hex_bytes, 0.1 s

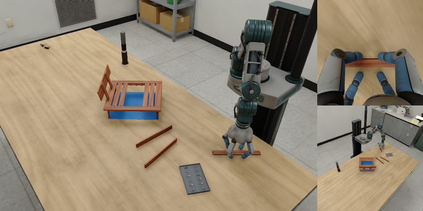R 357 966 919, 0 100 0, 71 0 -71, 60, tips 0 -39 157, 39 0 157, 0 39 157, -39 0 157. Base. Camera 1746, 0 61 79, 100 0 0

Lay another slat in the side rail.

7FF80180E80080080098A8007CB7F78388007F88008367F77C88007F8800800800
